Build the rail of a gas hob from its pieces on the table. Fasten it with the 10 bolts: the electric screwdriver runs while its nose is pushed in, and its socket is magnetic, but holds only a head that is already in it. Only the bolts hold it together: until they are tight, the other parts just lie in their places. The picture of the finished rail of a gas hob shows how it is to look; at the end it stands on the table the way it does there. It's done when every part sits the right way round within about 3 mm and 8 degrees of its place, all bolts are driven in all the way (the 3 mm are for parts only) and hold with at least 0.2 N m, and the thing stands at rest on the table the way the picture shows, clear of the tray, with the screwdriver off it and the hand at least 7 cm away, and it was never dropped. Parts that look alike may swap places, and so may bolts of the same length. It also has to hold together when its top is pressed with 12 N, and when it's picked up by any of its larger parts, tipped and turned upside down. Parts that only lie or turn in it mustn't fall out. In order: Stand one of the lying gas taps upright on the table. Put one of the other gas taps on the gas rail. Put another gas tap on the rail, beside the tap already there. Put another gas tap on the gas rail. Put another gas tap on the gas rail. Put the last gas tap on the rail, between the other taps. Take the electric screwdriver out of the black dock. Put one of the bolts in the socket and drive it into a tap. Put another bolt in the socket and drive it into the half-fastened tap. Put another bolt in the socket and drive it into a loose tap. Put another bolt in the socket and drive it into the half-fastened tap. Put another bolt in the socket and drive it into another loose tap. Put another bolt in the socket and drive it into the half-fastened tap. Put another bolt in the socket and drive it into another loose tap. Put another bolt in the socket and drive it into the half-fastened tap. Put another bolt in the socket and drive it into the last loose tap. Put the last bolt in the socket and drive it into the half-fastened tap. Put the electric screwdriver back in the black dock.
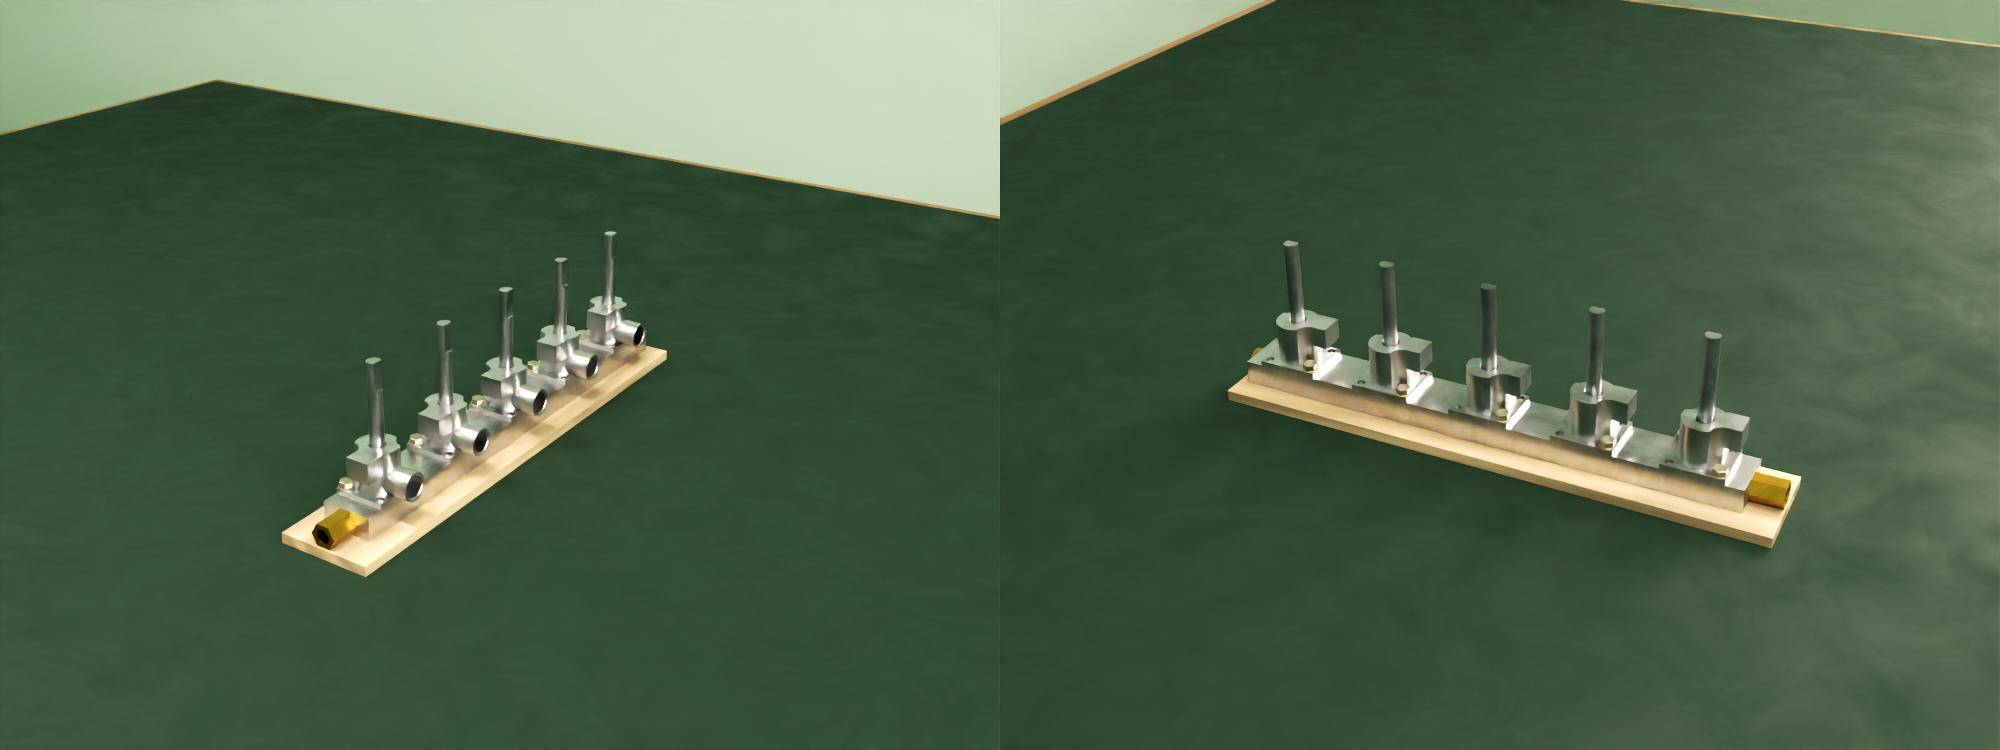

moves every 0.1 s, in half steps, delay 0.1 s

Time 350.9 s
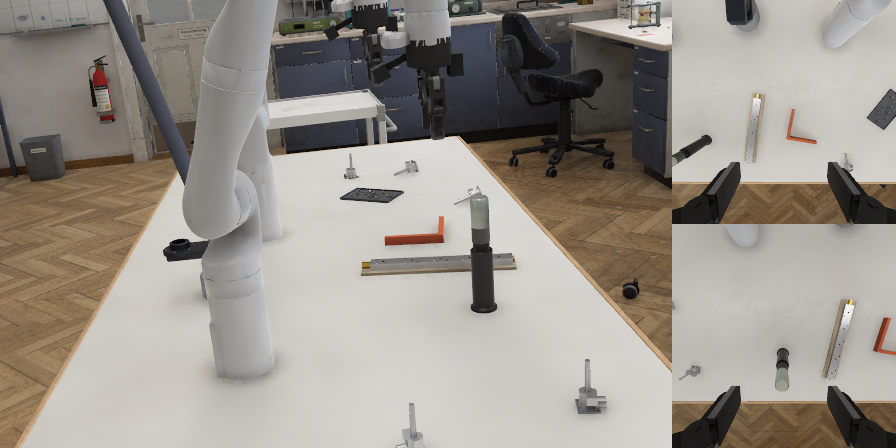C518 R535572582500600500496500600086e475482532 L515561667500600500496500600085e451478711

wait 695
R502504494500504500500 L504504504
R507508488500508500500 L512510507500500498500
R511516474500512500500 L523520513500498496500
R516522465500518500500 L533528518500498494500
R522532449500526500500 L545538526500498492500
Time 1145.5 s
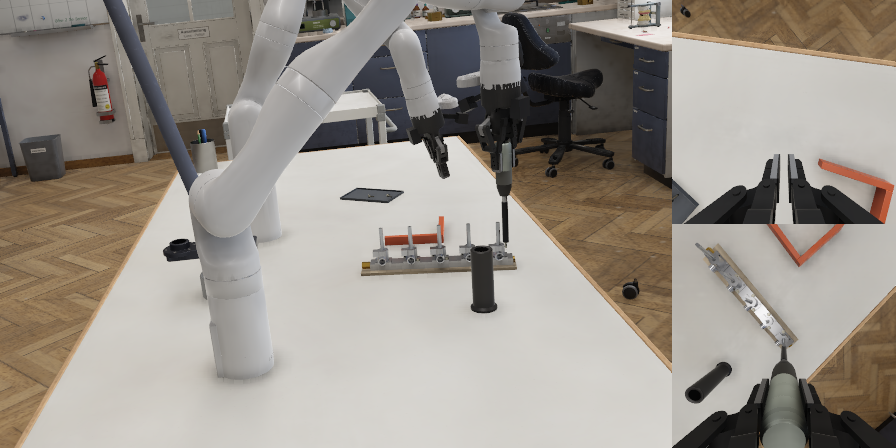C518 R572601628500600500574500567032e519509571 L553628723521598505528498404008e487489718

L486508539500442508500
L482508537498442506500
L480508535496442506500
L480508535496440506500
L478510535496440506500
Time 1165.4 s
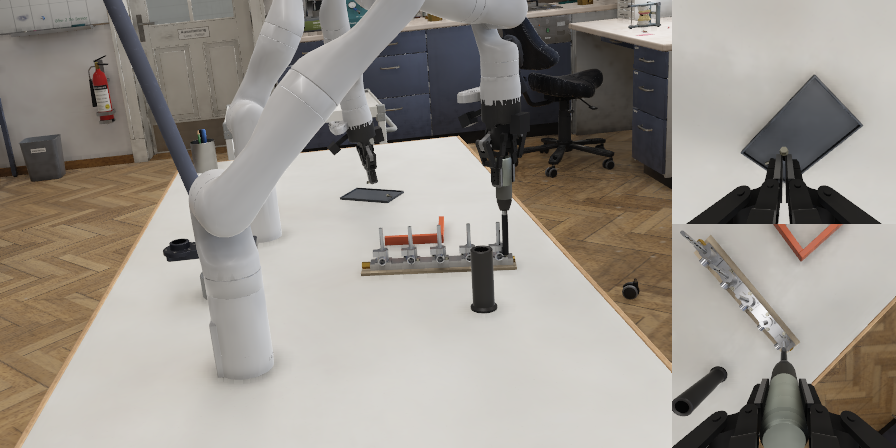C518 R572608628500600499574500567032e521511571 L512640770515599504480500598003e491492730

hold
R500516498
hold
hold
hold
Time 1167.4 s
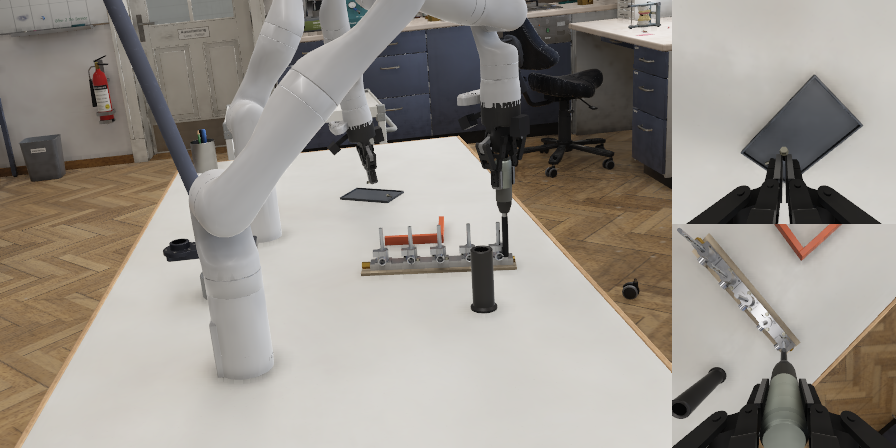C518 R572609628500600500574500567032e521511571 L512640770515599504480500598003e491492730

R500518500500500500500
hold
hold
hold
hold
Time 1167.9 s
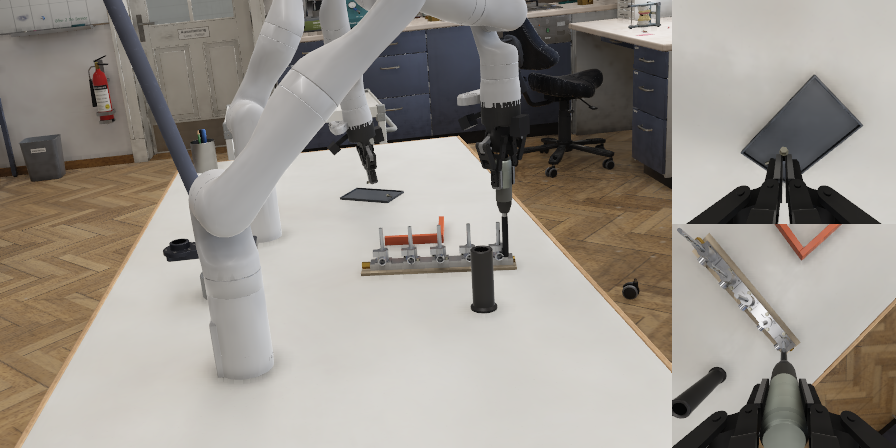C518 R572609628500600499574500567032e521511572 L512640770515599504480500598003e491492730

hold
hold
hold
R500516498
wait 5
Re494496508
hold
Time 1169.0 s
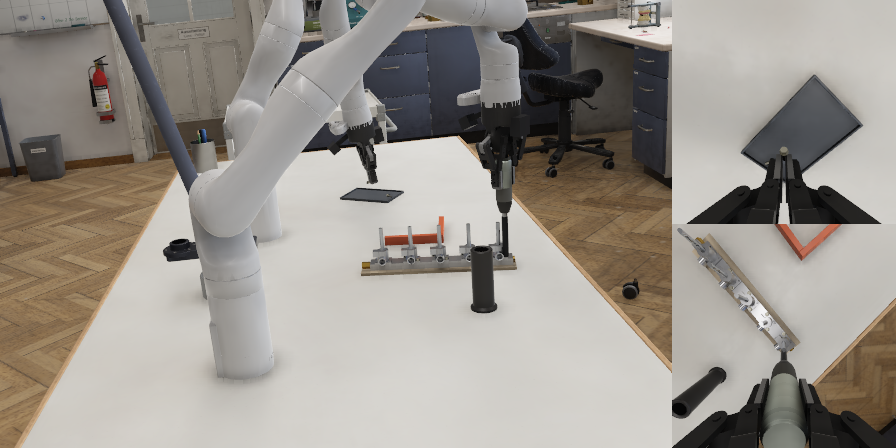C518 R572609628500600499574500567032e520511572 L512640770515599504480500598003e491492730

hold
hold
hold
hold
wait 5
R500500498
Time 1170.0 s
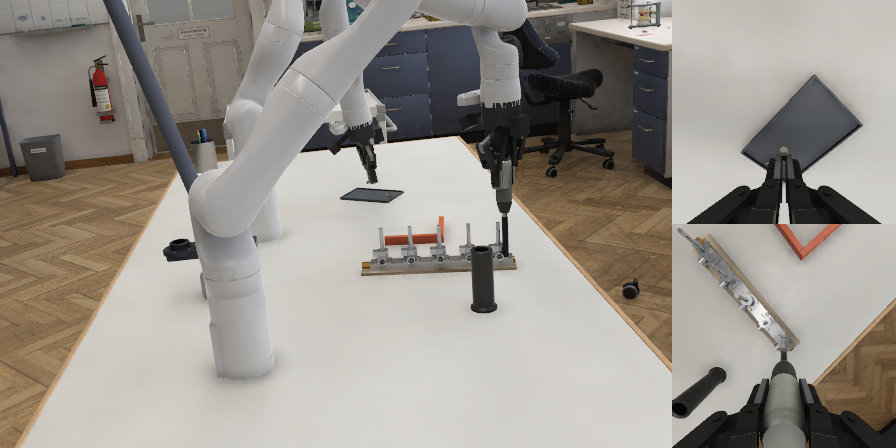C518 R572609628500600499574500567032e520510573 L512640770515599504480500598003e491492730

R500482498
R500480498
hold
hold
hold
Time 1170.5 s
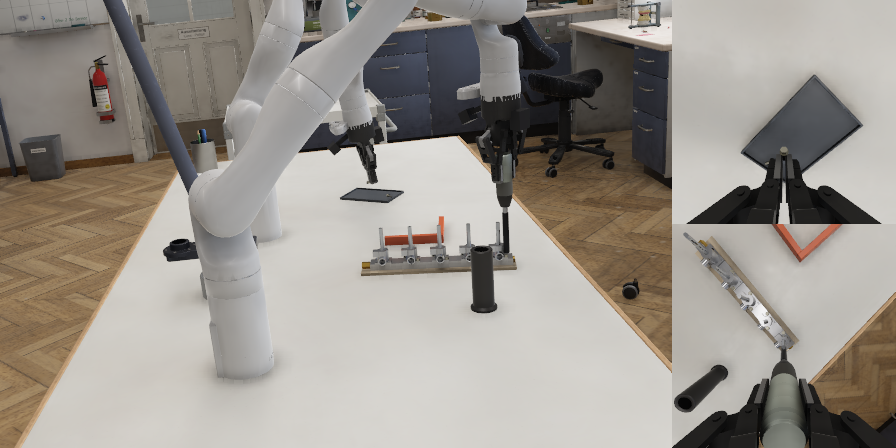C518 R572606627500600500574500567032e519509572 L512640770515599504480500598003e491492730

hold
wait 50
L502500500500502500500
L504498498500506500500
L510498496500512502500
L520498495500522504500
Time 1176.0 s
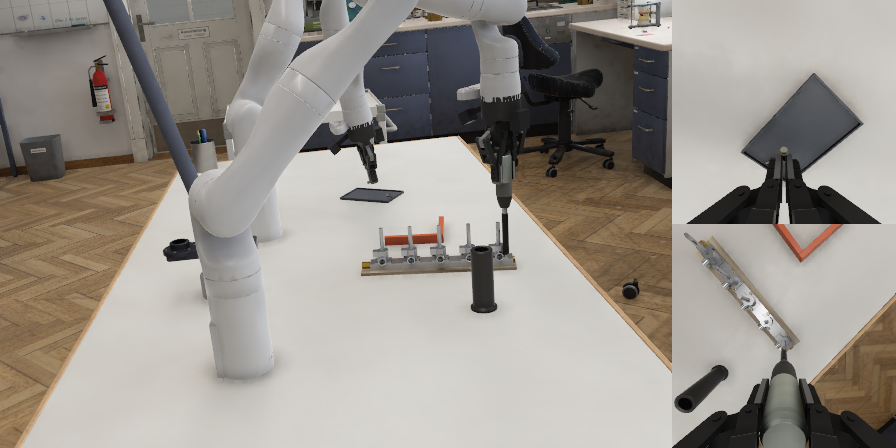C518 R572606627500600500574500567032e519510572 L512640770515599503483500599003e491492730

L530498491500530506500
L537496486500540508500
L545494482500548508500
L549492480502554508500
L551492480502558508500
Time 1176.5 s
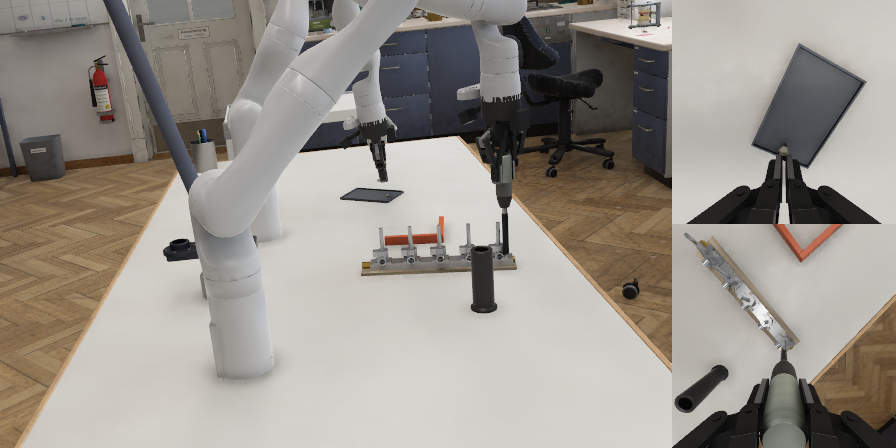C518 R572606627500600500574500567032e519510572 L522639767510600499518499598003e497495725

L553492480504558508500
L551496480504558508500
L549496476506558508500
L547494476506558508500
L545490480508558506500
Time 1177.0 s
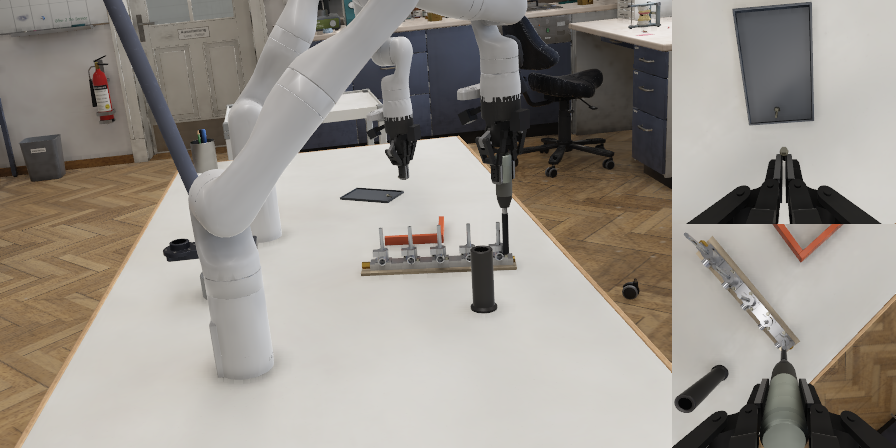C518 R572606627500600500574500567032e519510572 L535637761501600499566500575003e503498720

L545490482508558504500
L545492478508558504500
L543492478510558504500
L541492476510558502500
L539490476510558500500
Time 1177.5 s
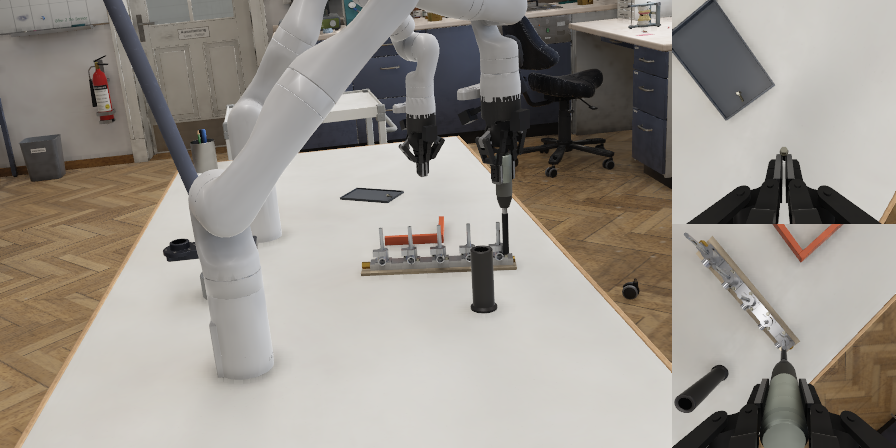C518 R572606627500600500574500567032e519510572 L547635755498600507595500530003e505499714

L537488472510558500500
L536486468510558500500
L532488467510558498500
L530492467508558496500
L526494467508556496500
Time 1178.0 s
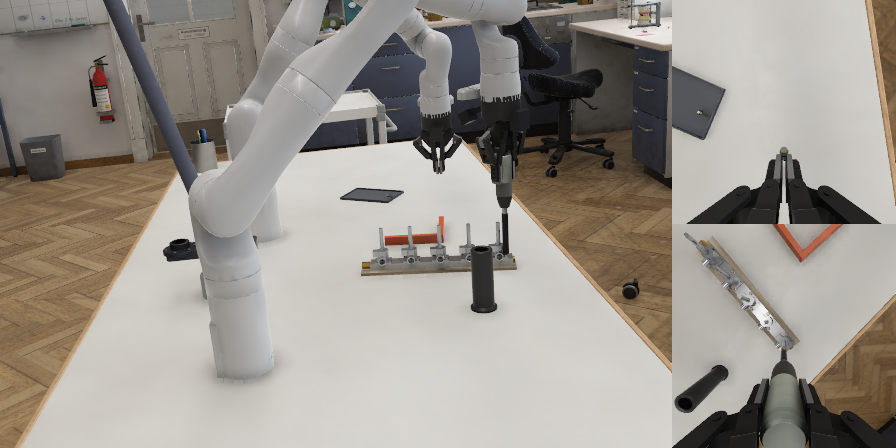C518 R572606627500600500574500567032e519510572 L556632747504599516597500477003e502497710

L524494465508558496500
L522492463508558494500
L518490465508558494500
L518488463506558492500
L518490461504558492500
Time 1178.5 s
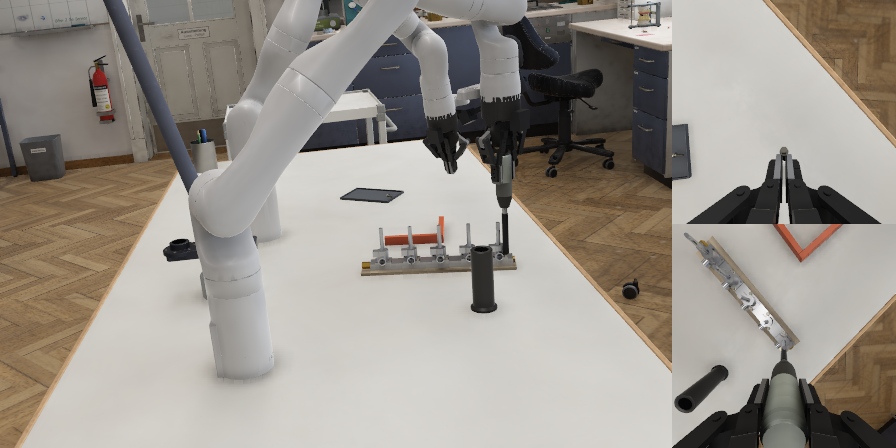C518 R572606627500600500574500567032e519510572 L562630738517597518571500430003e497494710

L514490459504556492500
R500496500 L510492454504558492500
R500490500 L508490454502558490500
R500480500 L504490452500558490500
R500466500 L504488452500558490500
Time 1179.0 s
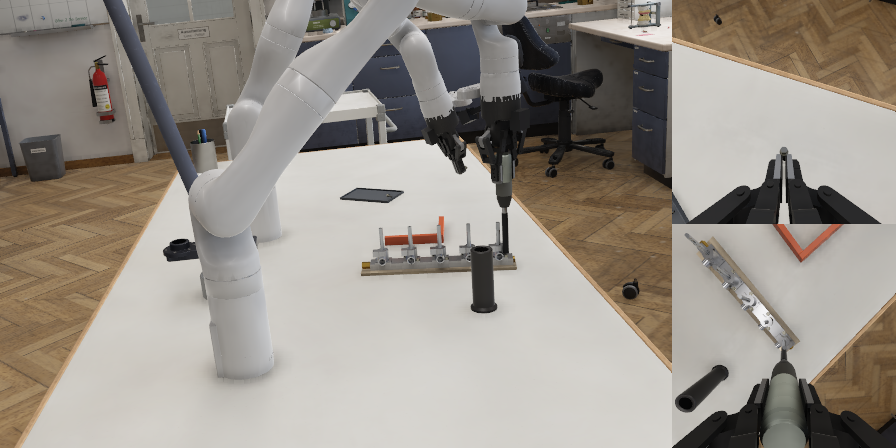C518 R572605627500600500574500567032e519509572 L565628726532594509526500403003e490490717

R500454500 L502490452500558490500
R500444498 L498492454498556492500
R500434500 L496492454496556492500
R498426502502500500500 L496492450494558492500
R494428508506500500500 L493494446492558492500
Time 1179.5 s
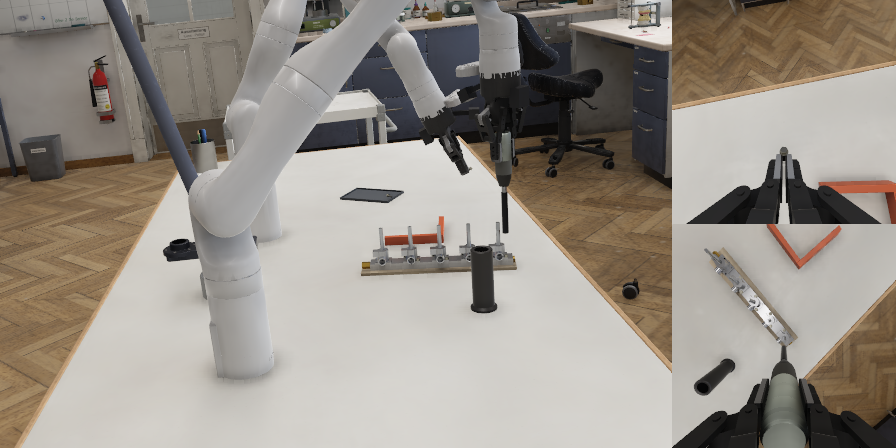C518 R572591627500600500574500567032e516507572 L565625714539591490473501404003e486490734

R491442512510502500500 L489492443492558492500
R487458519514502499500 L487494441492558494500
R481476527520502499500 L489494441492558494500
R474490535524502497500 L489496443490558496500
R472506539528502497500 L487496445490560496500
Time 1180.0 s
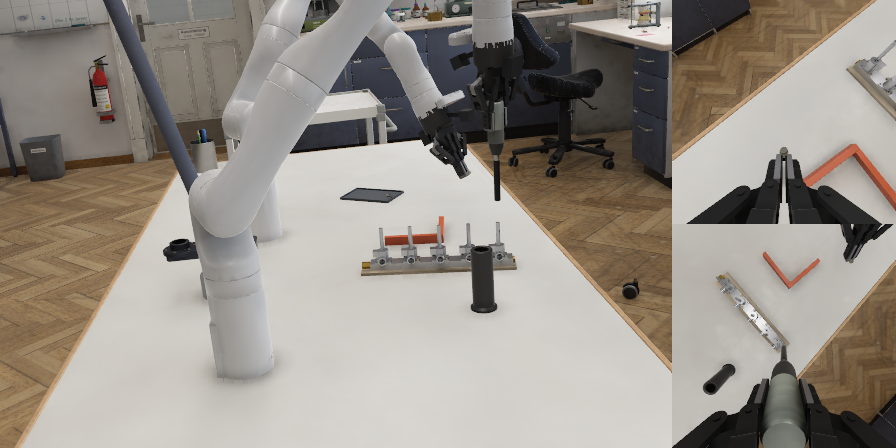C518 R569580632501599513575491566032e511501566 L562623698534588466428501431003e486500757

R468510543532500498500 L489500445488560495500e538586596
R470512541532500498500 L489504445488558497500
R472510539530500497500 L488510449490556500500
R472514537528498497500 L492514452490554500500
R476518535524498497500 L496516458492548502500
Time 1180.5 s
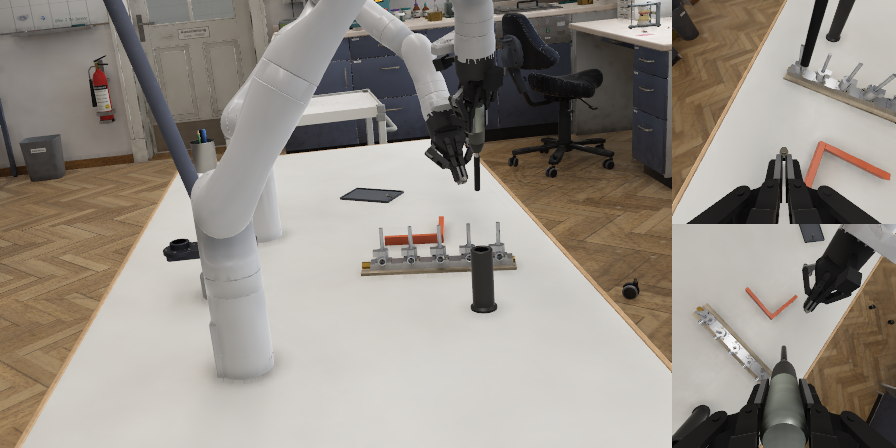C518 R561583643504592538574472561032e506495554 L559623684513583446403501477003e498522775

R483520531520500499500 L498518468494540502500
R487518525514500499500 L499518476494532502500
R493520520508498498500 L501516484496520502500
R495516518506498500500 L502510492498512500500
R500514510
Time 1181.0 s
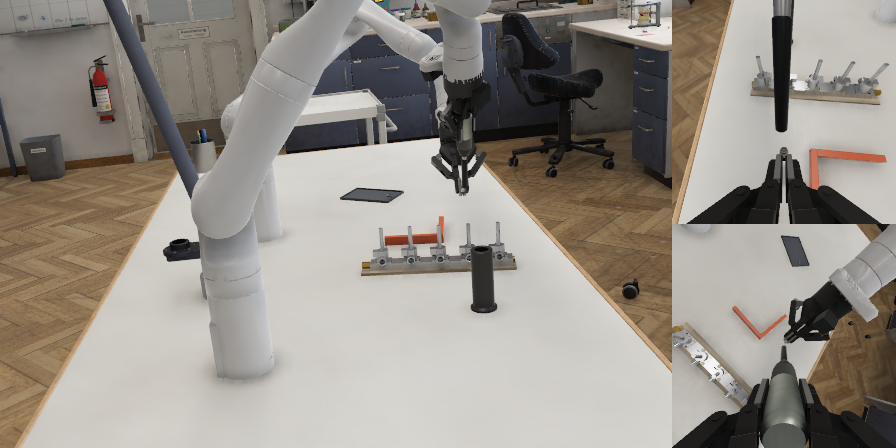C518 R557588650504586550573463557032e507496552 L559627678496580440400500506003e509535776

R502508504 L502502500
hold
hold
hold
hold
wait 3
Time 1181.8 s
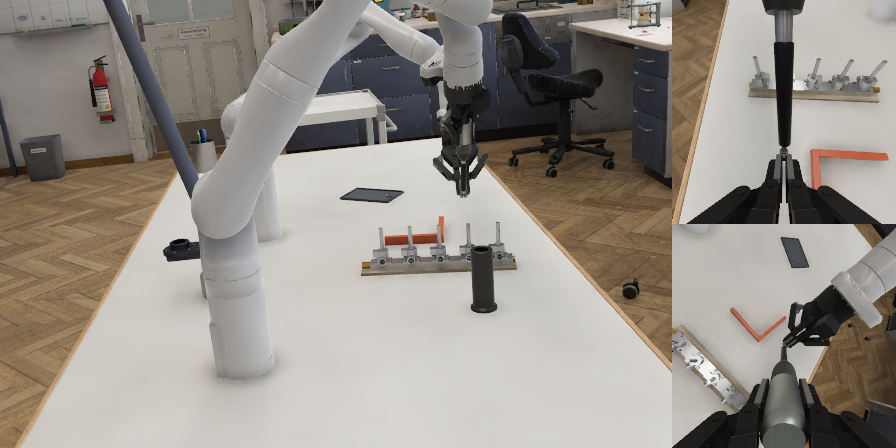C518 R557590651504586551573463557032e508496552 L559628678495580440400500508003e509536776

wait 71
R500500502
R502502506
R502506508
R502506506
R500504504
R500500504
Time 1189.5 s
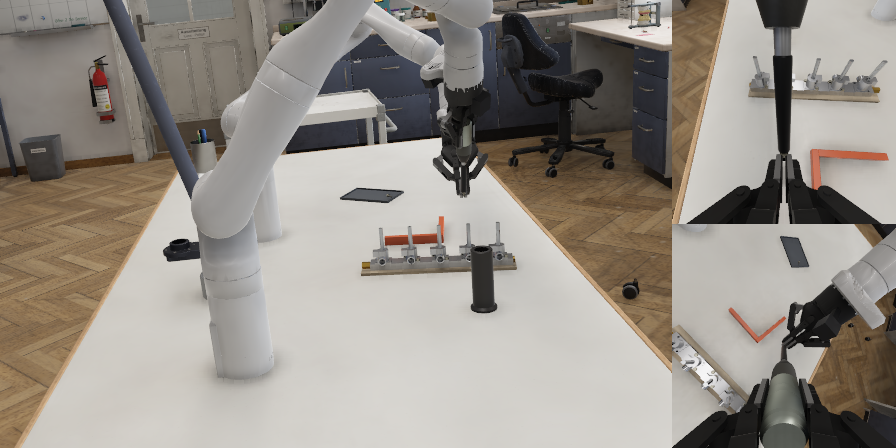C518 R558591653504586551573463557032e509497553 L559628678495580440400500508003e509535776

hold
R498500500
R498502498
R500502498
R504502498500500500500
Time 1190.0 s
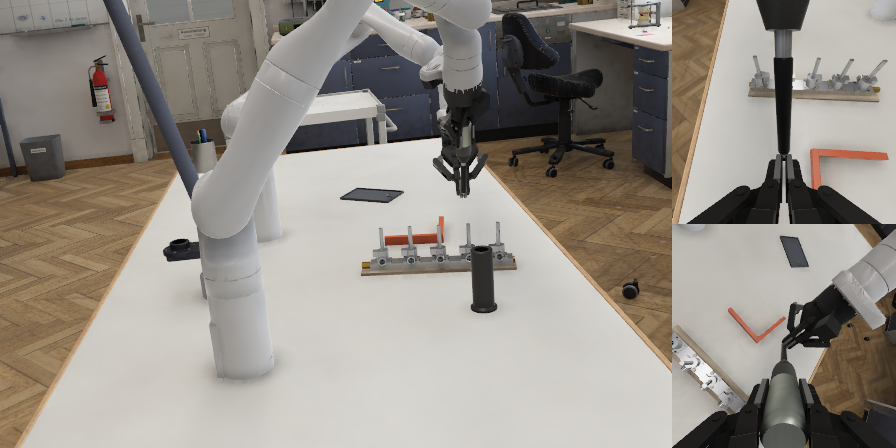C518 R557591653504586551573463557032e509497553 L559628678495580440400500508003e509536776

R504500502 L500498500
R502498504
R498498506
R496502504
R498502500
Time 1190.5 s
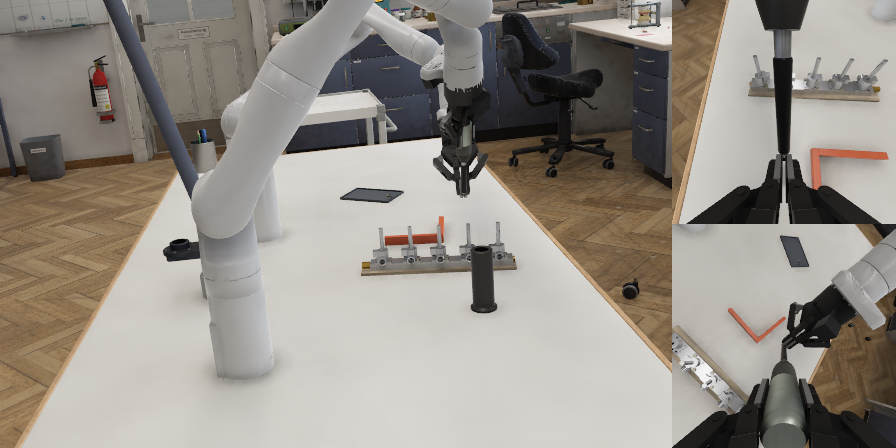C518 R557591653505586551573463557032e509497553 L559628678495580440400500508003e509535776

R502502498
R502502500
hold
hold
hold
Re510506490
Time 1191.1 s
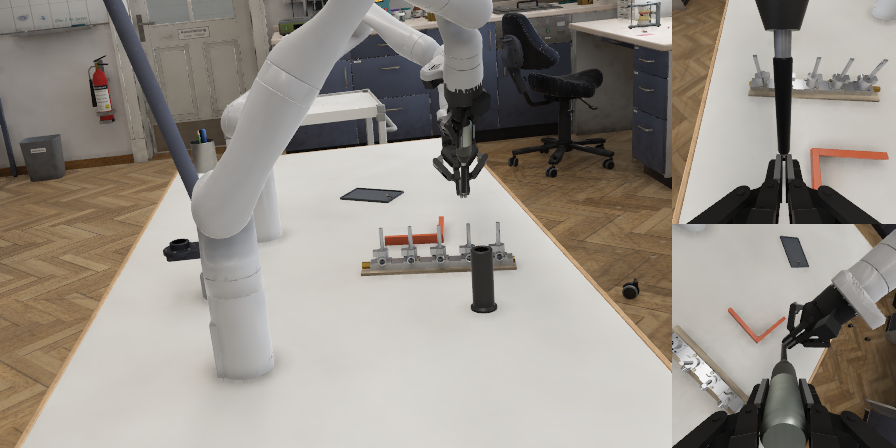C518 R558592653504586551573463557032e509497553 L559628678496580440400500508003e509535776

hold
hold
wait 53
R500504502
R500506504
R500510506
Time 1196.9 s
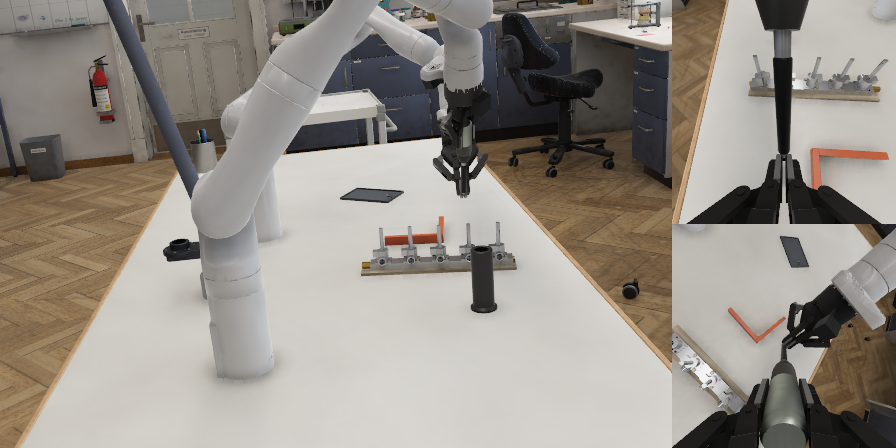C518 R558592653504586551573463557032e510498552 L559628678496580440400500508003e509535776

R500512508
hold
R498510506
hold
hold
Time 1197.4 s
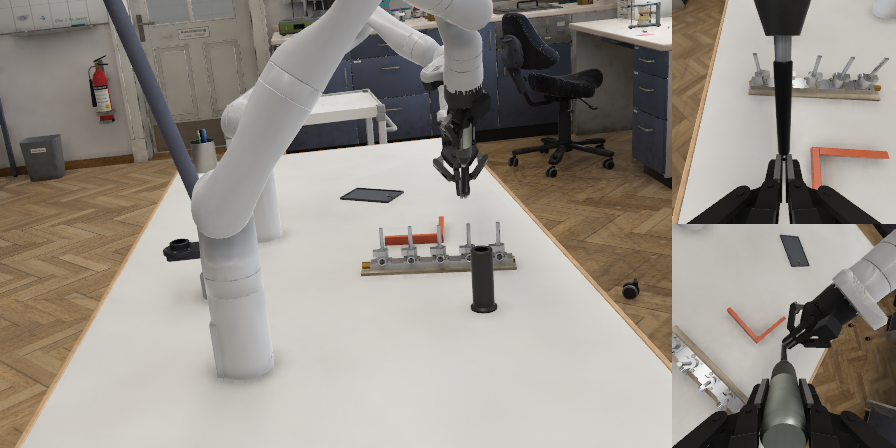C518 R557593654504586551573463557032e511499552 L559628678495581441400500508003e509535776

R500500500
R500496498
R500496498
hold
hold
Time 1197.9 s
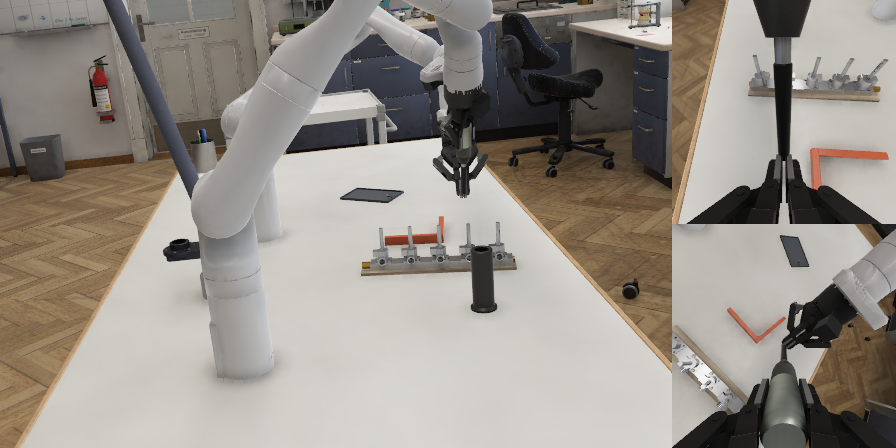C518 R557592653504586551573463557032e511498552 L559628678495580440400500508003e509535776

hold
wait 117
L500498498500500500514
L500498498500500500508
hold
hold
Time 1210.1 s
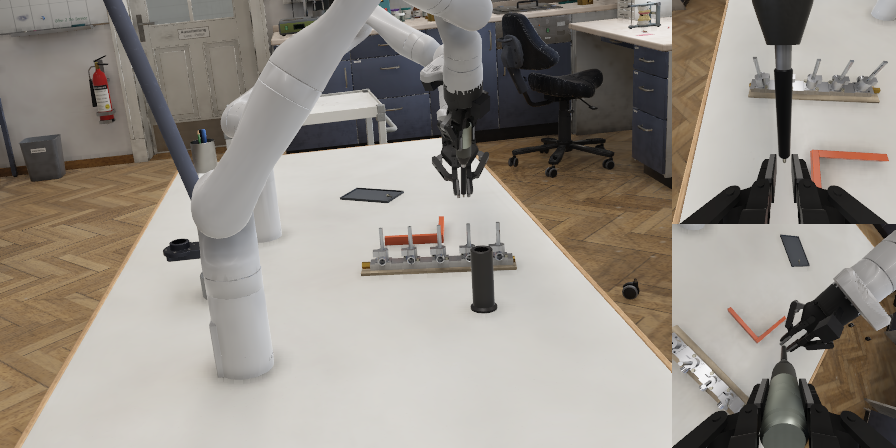C518 R557593653504586551573463557032e511498552 L559627677495580440400500508014e509535775

hold
hold
L500502502
hold
L500500502
R500494498 L500496504
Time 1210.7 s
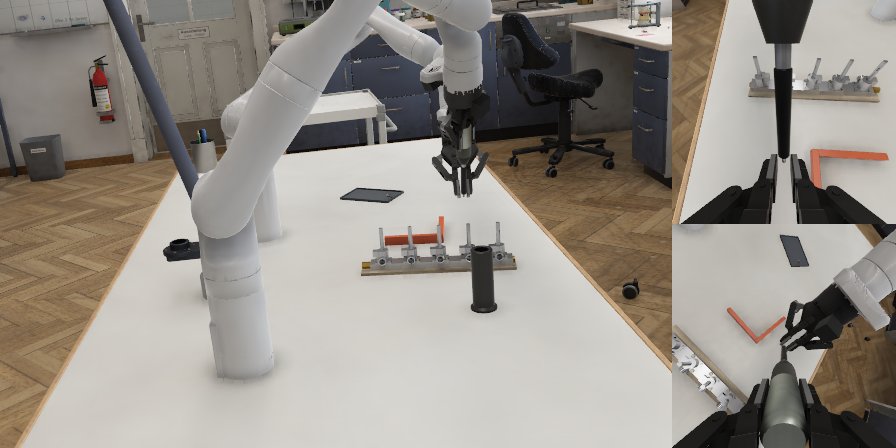C518 R557593653504586551573463557032e511498552 L559628678495580440400500508014e509535776

R498488494 L500490508
R494482490498500500500 L499484514500498500500
R487482485496500500500 L499480518502494500500
R477480481492502500500 L499480524504486500500
R465478476488502501500 L497482528506478500500
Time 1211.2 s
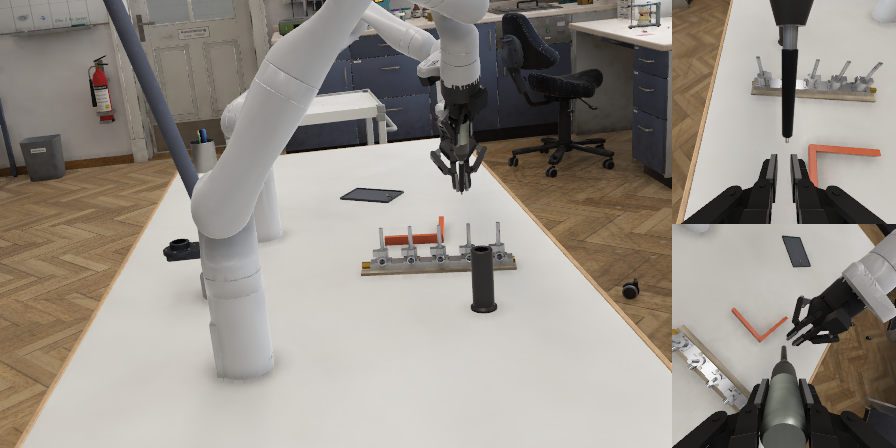C518 R555589650505587548574464557032e506495551 L559624682499581441400500503014e504531777

R447476473482502503500 L492490536508468500500
R433478469478502503500 L488492537510460500496
R419480468472500503500 L486498543512450503500
R409484468468500504500 L484502543514446505500
R407484472466500504500 L482508545514444505500
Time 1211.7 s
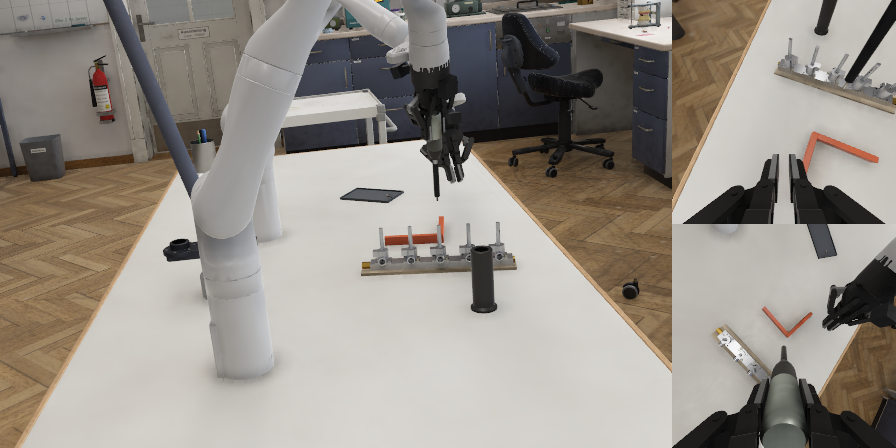C518 R536584642502596528575480563032e492488556 L556623692517586453407499465010e490511770

R413486476466498502500 L482508543514444505500
R423498480470498503500 L482510543512442507500
R433512481476498503500 L484508541512442509500
R447528483480498501500 L484508541512444511500
R463536488486498499500 L484506539512446511500
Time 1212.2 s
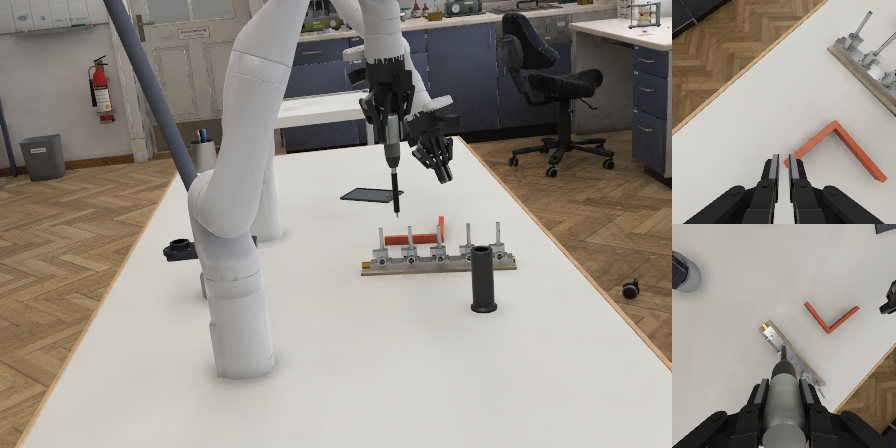C518 R517585637501600504574497567032e486486563 L552625703530592475437499422010e481493747

R476544493492498502500 L482508539510446510500
R488548495496500502500 L484508539507446512500
R494548500 L484510539507446514500
R496542498 L484510539505446514500
R500530498 L482510539505444514500
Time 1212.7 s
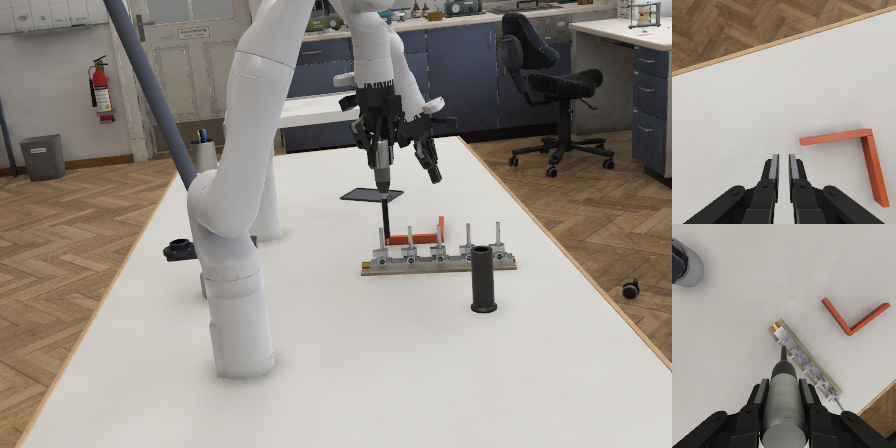C518 R514598635500600499574500567032e489488567 L547628715525597495488499401010e481487728

R500522498 L480510541503442516500
R500512500 L480510539501444516500
R500508500 L480510541499444516500
L480512539497444516500e520508495
L480512539497444514500
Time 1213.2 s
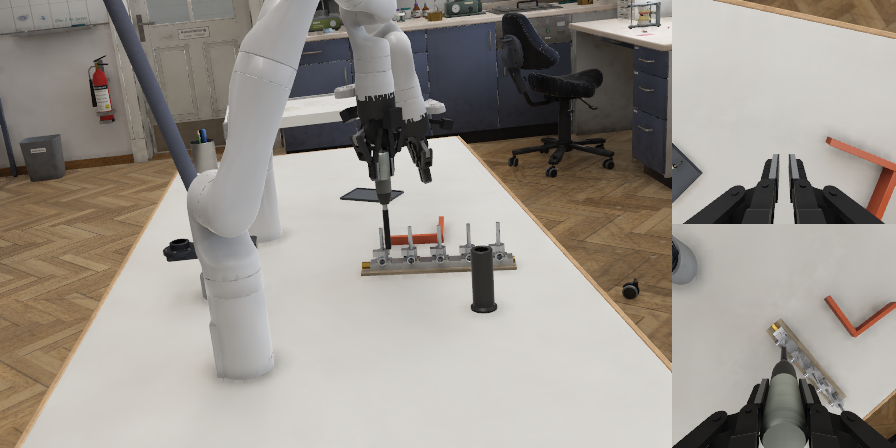C518 R514601635500600500574500567032e490489568 L542630724513599503535499406010e485488722

L480512539495444514500
L478510539493444514500
R500498500 L480508541491444512500
L480508539490444510500
L480510541488444509500
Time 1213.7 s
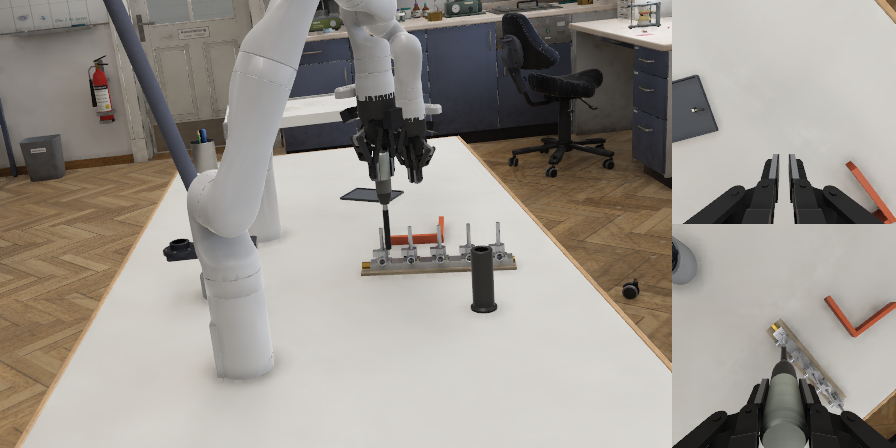C518 R514601635500600500574500567032e490489568 L537633735501600500577499436010e489490725

L478512539488444509500
L482510537488444507500
L482510537486444505500
L482510537486444503500
L482506537486444501500
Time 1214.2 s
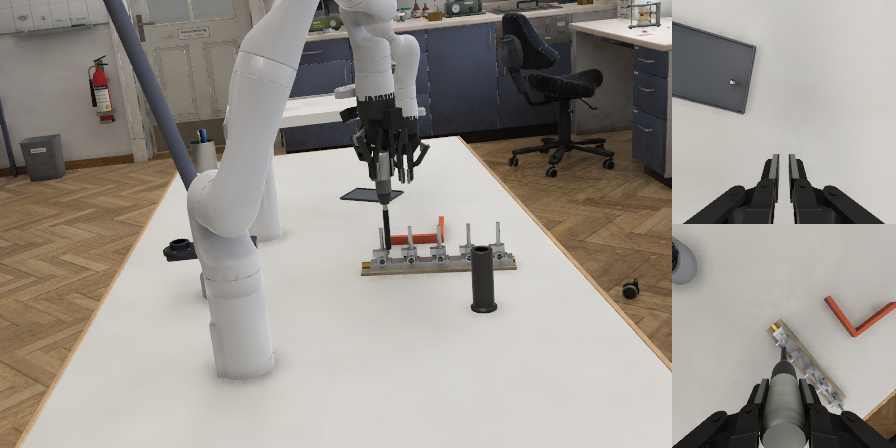C518 R514601635500600500574500567032e490489568 L532635745498599487599500483010e491493734

L484508535484444501500
L482510537484442499500
L482510539484444497500e477506553
L482506541486444495500
L482508539486444495500
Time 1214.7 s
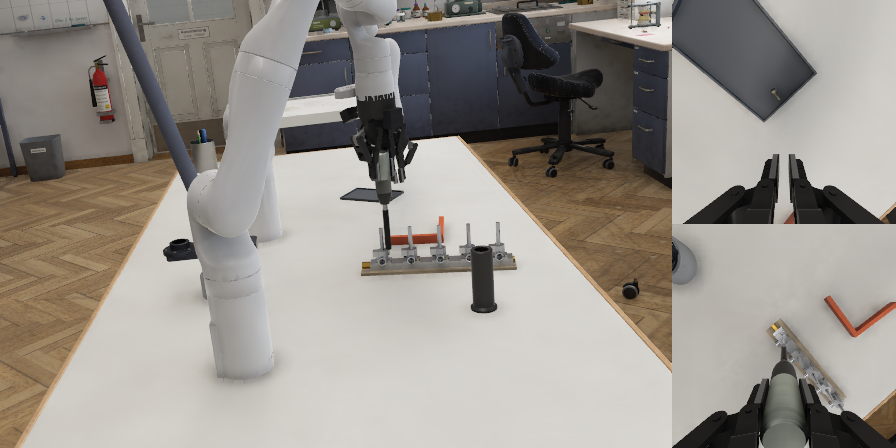C518 R514601635500600500574500567032e490489568 L527638755510596475594500535010e487495746

L482510537486444493500
L482510537488446491500
L486508533490452492500
L491506528492460492500
L491506524494468494500
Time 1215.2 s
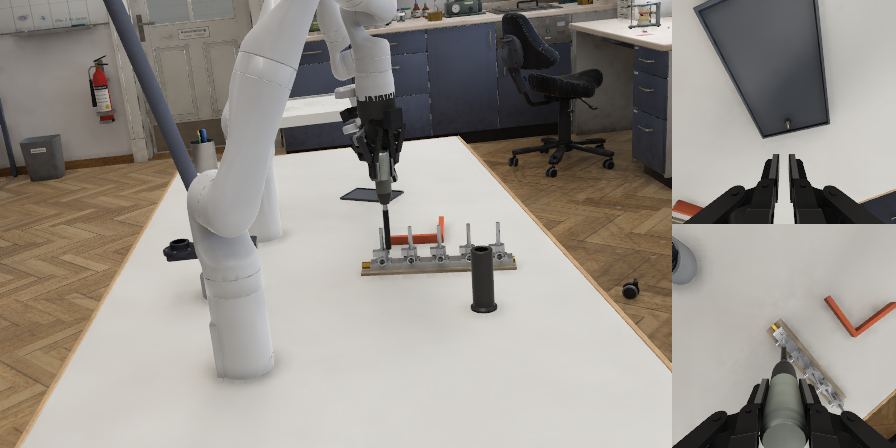C518 R514601635500600500574500567032e490489568 L523640764528592474568500573010e479496756

L493502516496478496500
L495500512498486496500
hold
L500500502500498500500
hold
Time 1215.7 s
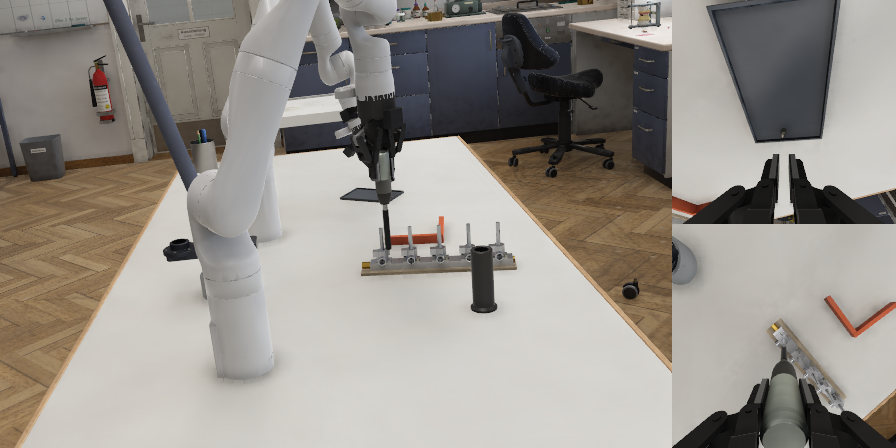C518 R514601635500600500574500567032e490489568 L522640766533591476559500581010e476496759

hold
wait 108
R500500500 L500502500
R500504500 L502508498
R498510500 L502518496500498500500
R498512500 L504530494
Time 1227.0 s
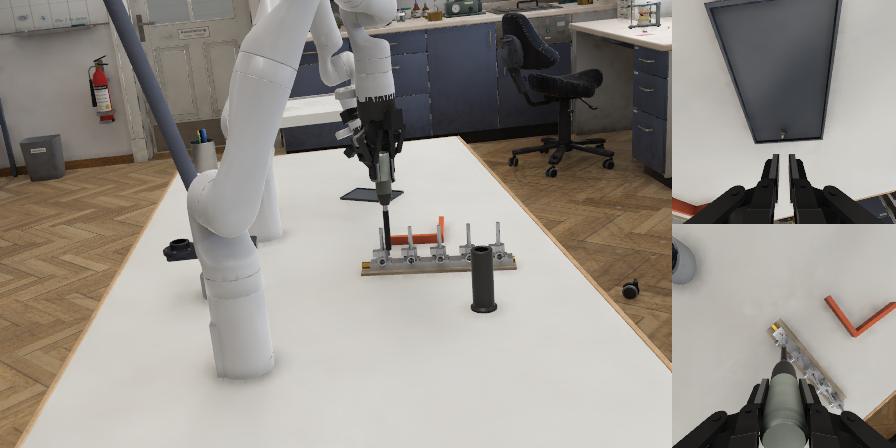C518 R514602635500600500574500567032e490489568 L523642766533591476559500581010e477497760

R498510500 L504538494500498498500
R500508498 L502534496
R500506500 L500524498
L502514500
R500502500 L500508500500500500490
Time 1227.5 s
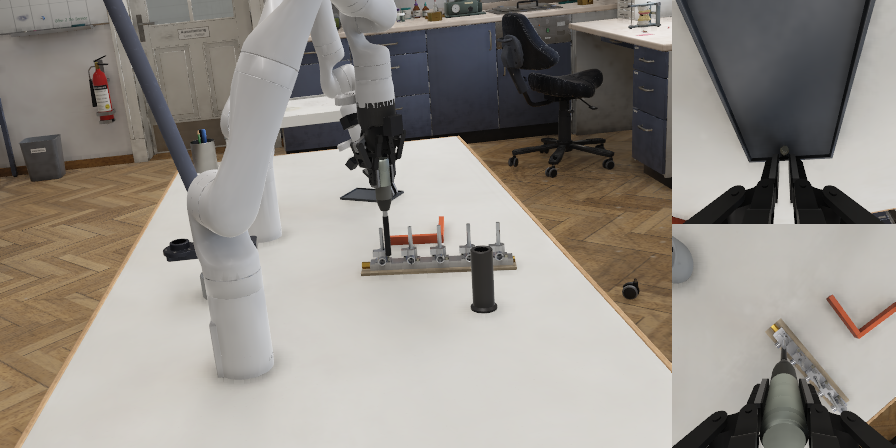C518 R514605635500600500574500567032e491490569 L523650765534591476558500581010e479502767

hold
R500502500
L500502500
R500502500
R500502500
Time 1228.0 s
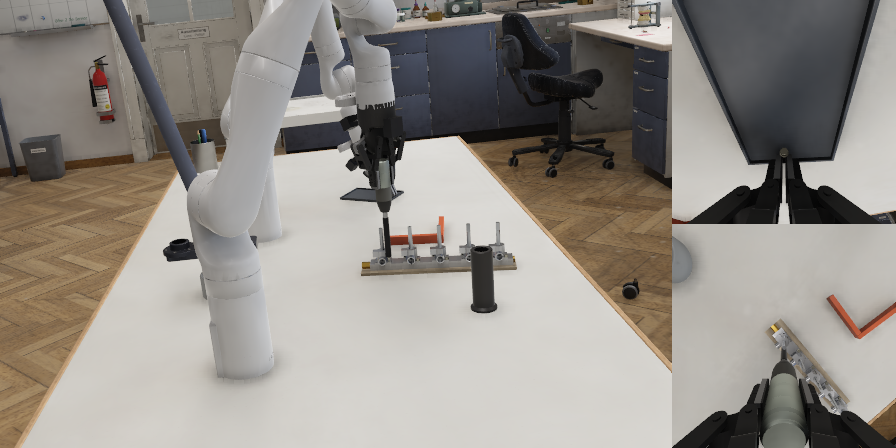C518 R514605635500600500574500567032e491490569 L523650765534591476558499581003e478502767

R500504500
hold
L500500500
L500492500
L500482500
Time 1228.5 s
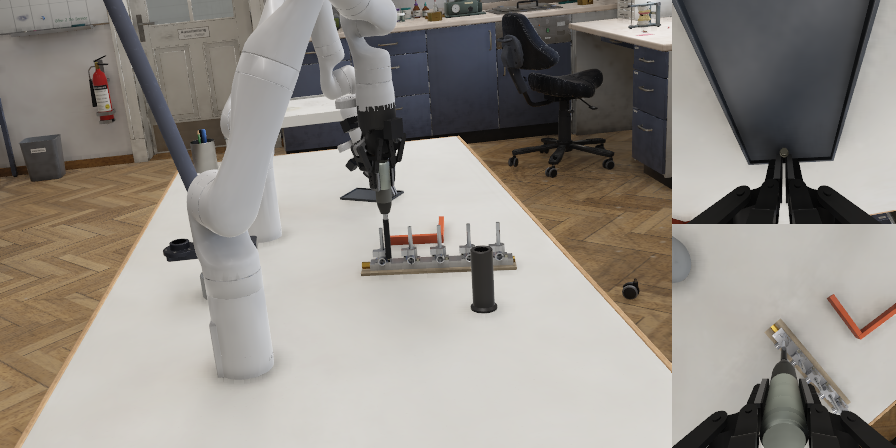C518 R514606635500600500574500567032e491490569 L523649765534591476558500581003e478502766

L502464500
L500456500
L500462502
L500476498
hold
